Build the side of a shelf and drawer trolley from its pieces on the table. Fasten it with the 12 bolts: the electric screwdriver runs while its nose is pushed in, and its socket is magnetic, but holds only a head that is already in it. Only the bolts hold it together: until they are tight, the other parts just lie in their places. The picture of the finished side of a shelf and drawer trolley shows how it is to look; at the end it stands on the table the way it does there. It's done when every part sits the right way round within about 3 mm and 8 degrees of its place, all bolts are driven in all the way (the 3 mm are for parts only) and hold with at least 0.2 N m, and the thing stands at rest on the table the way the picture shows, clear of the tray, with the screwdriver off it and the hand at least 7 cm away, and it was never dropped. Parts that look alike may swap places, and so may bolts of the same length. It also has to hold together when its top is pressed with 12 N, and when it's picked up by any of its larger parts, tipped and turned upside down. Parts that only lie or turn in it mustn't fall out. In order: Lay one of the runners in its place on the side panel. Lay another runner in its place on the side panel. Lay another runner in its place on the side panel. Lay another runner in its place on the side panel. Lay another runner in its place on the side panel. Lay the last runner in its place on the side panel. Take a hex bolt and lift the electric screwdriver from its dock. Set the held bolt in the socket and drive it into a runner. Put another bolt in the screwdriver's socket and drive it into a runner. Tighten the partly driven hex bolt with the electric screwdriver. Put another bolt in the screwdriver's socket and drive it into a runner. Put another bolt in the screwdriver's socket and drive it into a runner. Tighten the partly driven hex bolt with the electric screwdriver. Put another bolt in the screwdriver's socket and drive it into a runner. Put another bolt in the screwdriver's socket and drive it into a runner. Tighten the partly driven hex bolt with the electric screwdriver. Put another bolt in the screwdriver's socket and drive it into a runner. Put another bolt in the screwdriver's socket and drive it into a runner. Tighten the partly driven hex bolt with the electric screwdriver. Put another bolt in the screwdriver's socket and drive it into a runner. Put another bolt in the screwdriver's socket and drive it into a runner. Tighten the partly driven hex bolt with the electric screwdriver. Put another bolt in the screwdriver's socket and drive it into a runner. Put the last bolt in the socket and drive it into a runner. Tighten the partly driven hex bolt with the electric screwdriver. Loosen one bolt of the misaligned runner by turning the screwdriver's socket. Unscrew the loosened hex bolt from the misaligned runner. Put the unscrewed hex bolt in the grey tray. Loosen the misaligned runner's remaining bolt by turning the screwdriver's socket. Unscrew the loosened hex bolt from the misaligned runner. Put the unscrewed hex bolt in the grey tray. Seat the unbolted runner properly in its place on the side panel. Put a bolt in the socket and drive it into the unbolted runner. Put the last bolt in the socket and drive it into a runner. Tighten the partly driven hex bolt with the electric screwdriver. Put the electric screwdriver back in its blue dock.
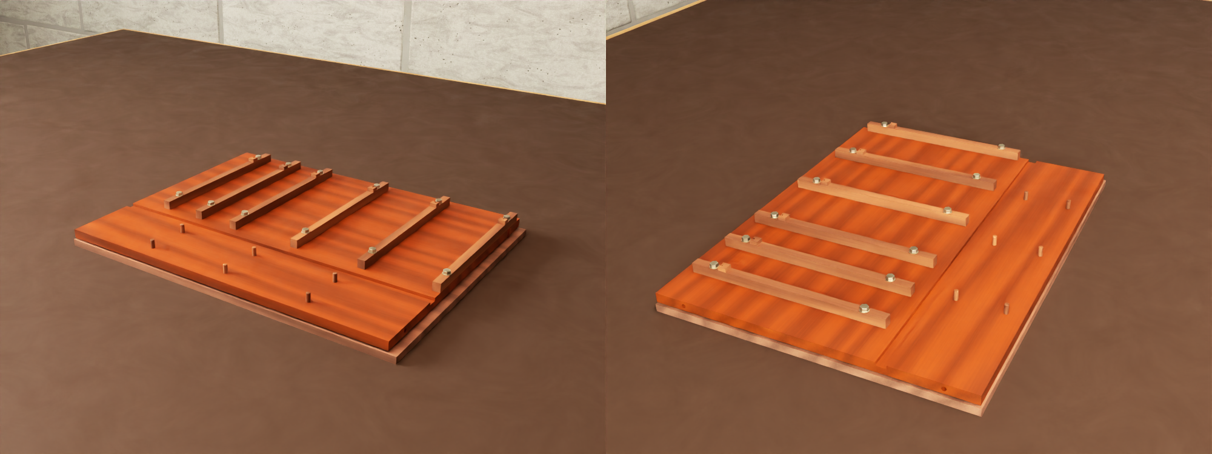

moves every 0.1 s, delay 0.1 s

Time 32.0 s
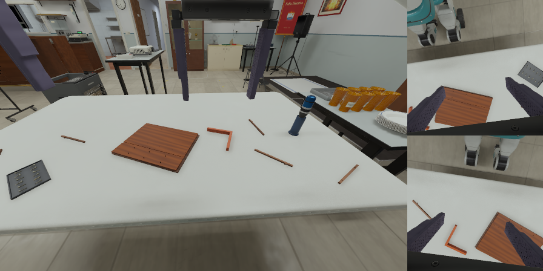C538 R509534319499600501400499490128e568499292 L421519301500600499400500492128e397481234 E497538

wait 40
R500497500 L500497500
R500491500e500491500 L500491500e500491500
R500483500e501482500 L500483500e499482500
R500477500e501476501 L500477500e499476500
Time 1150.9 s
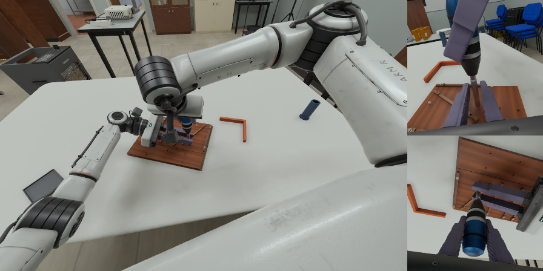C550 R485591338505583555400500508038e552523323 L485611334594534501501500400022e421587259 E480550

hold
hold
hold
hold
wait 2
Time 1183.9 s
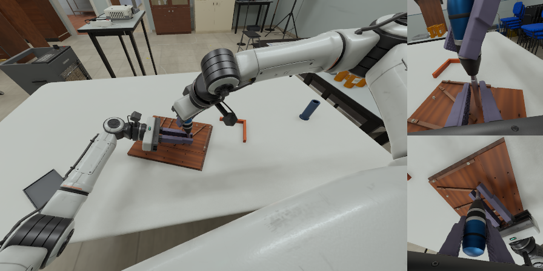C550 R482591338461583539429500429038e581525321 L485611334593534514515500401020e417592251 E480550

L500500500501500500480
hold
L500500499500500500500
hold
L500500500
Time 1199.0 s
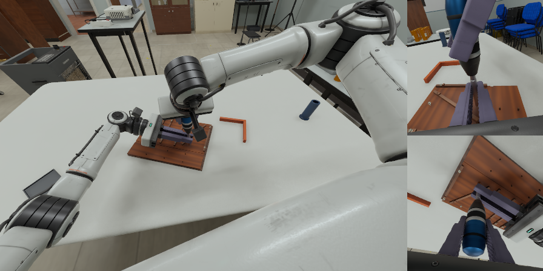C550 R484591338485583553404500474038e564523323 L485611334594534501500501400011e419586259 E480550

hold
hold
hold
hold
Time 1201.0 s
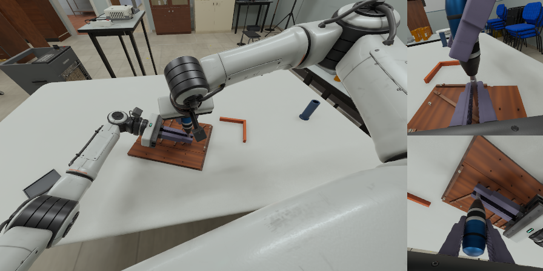C550 R484591338485583553404500474038e564522323 L485612334594534501501501400011e419586259 E480550

hold
hold
hold
hold
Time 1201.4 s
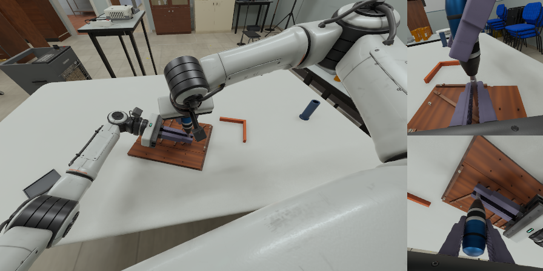C550 R484591338485583553404500474038e564522323 L485611334594534501501501400011e419586259 E480550

hold
hold
hold
hold
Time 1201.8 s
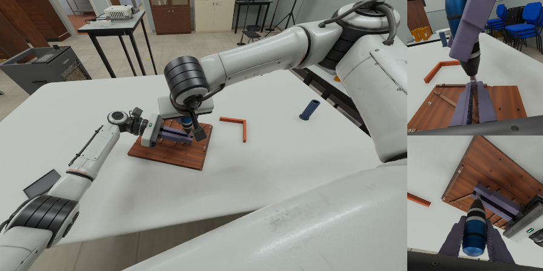C550 R484591338485583553404500474038e564522323 L485611334594534501501501400011e419586259 E480550

hold
hold
hold
hold
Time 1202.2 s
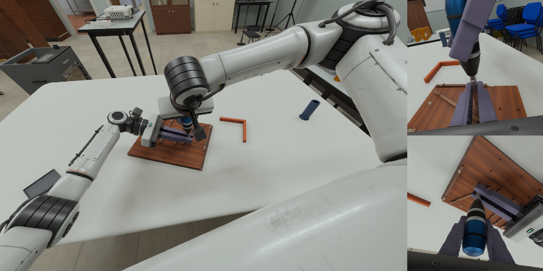C550 R484591338485583553404500474038e564522323 L485611334594534501501501400011e419586259 E480550

hold
hold
hold
R500499499500499500500 L500501500500499500500
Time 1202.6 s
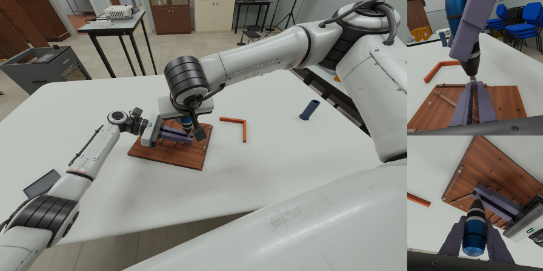C550 R484591338485583553404500474038e564523323 L485611334594534501500501400011e419586259 E480550

R499500500500497500500 L500501501500496500500
R499500500500494500500 L500501501500494500500
R499500499500493500500 L500501501500493500500
R499500499500494500500 L500501501500493500500
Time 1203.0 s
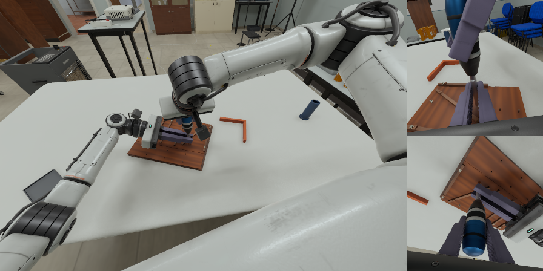C550 R484591338482583552405500467038e565523323 L485612334594534507507501400011e418588256 E480550

R499500499500494500500 L500501501500493500500
R499500499500493500500 L500501501499493499500
R499500499499493501500 L500501501499493499500
R499500499499493501500 L499501501499493500500
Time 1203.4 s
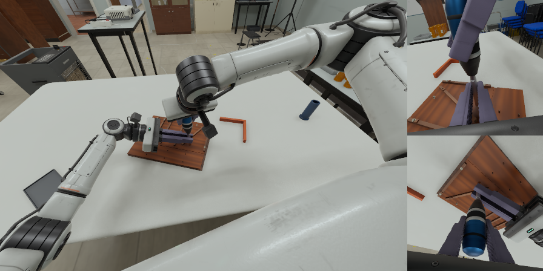C550 R484591338477583550409500458038e569523323 L485612334593534517518501402011e415592250 E480550

R499500499500493500500 L499500501500493500500
R499499499500493500500 L499500501500493500500
R499500499500494500500 L500500501500493500500e493504489
R499500499500494500500 L500500501500493499500
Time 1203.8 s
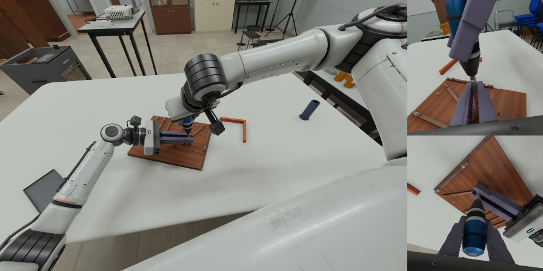C550 R483591338472583548414500448038e573524323 L485611334590534527528501404011e413596245 E480550

R499500499499493500500 L499500501499494499500
R499500499499493501500 L499500501499494500500
R499500499500494501500 L499500501500493500500
R499500499500494500500 L499500501500493499500
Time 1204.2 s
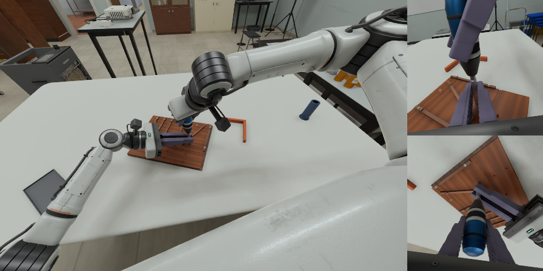C550 R483591338467583544420500440038e576525322 L485612334587534536538501407011e411597240 E480550

R499500499499493500500 L499500501500493499500
R500500499499493501500 L499500501500493499500
R500500499500494501500e508498497 L500500501500493500500
R499500499500494500500 L499500501500494499500
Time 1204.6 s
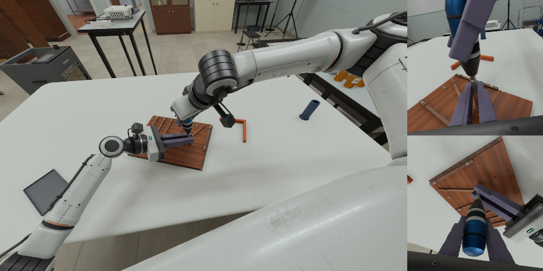C550 R483591338462583541427500432038e579525321 L485611334582534545548501412011e410600235 E480550

R499500499500493500500 L499500501500494499500
R499499499499493501500 L500500501500493500500
R500499499499494501500 L500500501500493500500
R499499499500494500500 L499500500500494499500
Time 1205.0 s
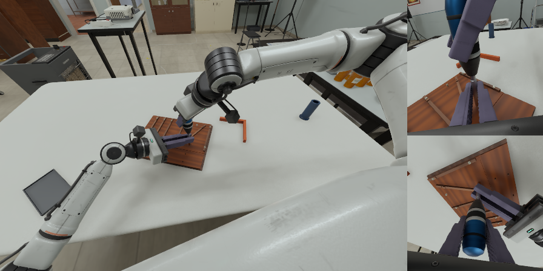C550 R482591338458583536434500425038e582525320 L485611335577534553557501418011e410601232 E480550

R499499499500493500500 L499500501500494499500
R499500499500493500500 L499501501500493499500
R499500499500494501500 L499501501500493499500
R499500499500494501500 L499501500500493500500
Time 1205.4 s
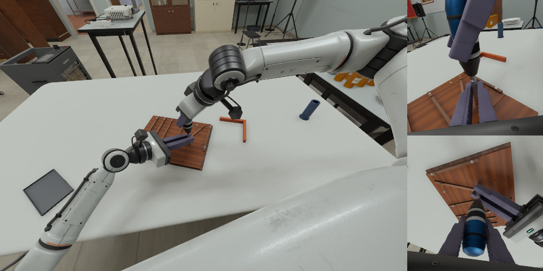C550 R482591338455583532443501418038e584526320 L485611335571534561565501424011e410603228 E480550

R499500499500493501500 L499501500500494500500
R499500499500493500500 L499501500500494499500
R499500499500494500500 L499501500500494499500
R500500500499495501500 L499500500500494500500
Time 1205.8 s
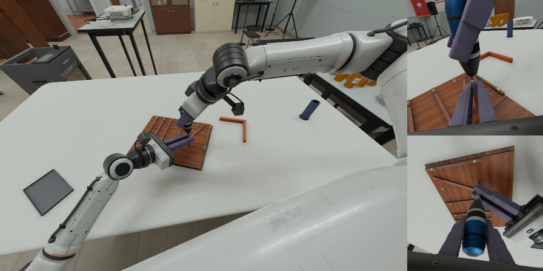C550 R481591337452583527452501412038e586526319 L485611335565534568572501431011e413606225 E480550

R500500500
hold
R500500500500500500500
hold
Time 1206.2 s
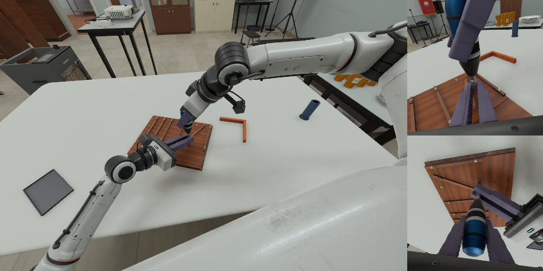C550 R481591337451583525454500411038e588527319 L485611335562534571575501434011e416607223 E480550

R500500500
hold
hold
hold
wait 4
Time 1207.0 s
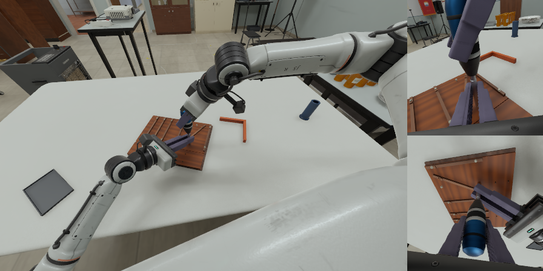C550 R481591337451583525455500411038e587527319 L485611335562534571575501434011e416607223 E480550

hold
hold
hold
hold
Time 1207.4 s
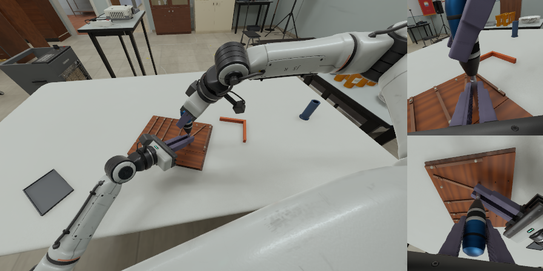C550 R481591337451583525455500411038e587527319 L485611335562534571575501434011e416607223 E480550

hold
hold
hold
hold
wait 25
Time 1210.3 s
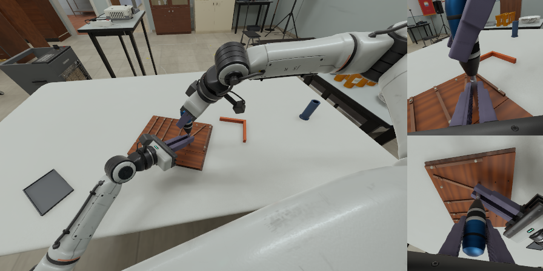C550 R481591337451583525455500411038e587527319 L485611335562534571575501434011e416607223 E480550

hold
hold
hold
R500499500 L499500500500500499515
L499500500500500499509
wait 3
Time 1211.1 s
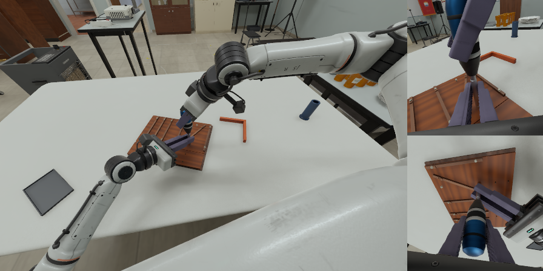C550 R481591337451583525455500411038e587527319 L485611335562534571575501434023e416607223 E480550

L501500499
L501500499500502500500
L502500500500507500500
L502501500500512500500
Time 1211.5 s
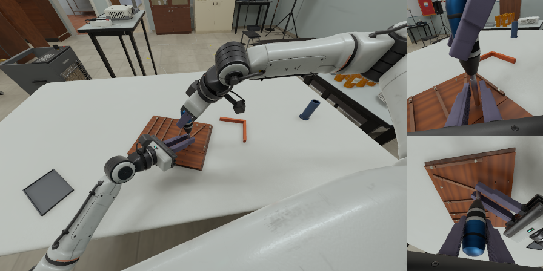C550 R482591337451583525455500411038e588527319 L485611335563534570574500433020e415607223 E480550

L501500500500515500500
L500500499500516500500
L501500498500516500500
L502500498500516500500
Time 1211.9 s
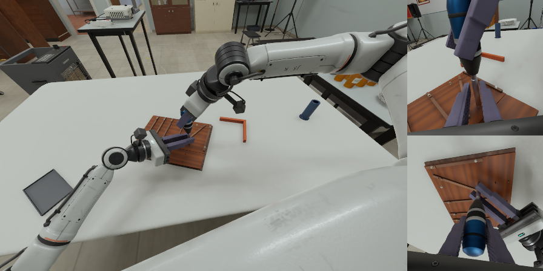C550 R482591337451583525455500411038e588527319 L485612335576534555559500419020e409601230 E480550

L501499498500516500500
L500499498500515500500
L500499499500515500500
L500500499500516501500
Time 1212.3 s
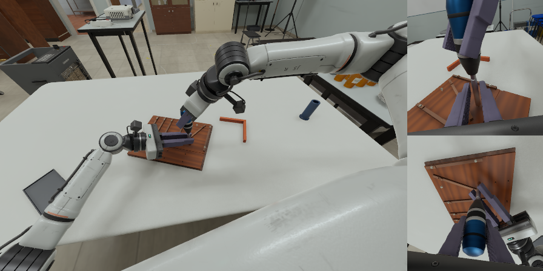C550 R481591337451583525455500411038e588527319 L485612334587533535537500407020e410597240 E480550

L501500498500516501500
L501500498500515500500
L501500498500515500500
L501500498500514501500
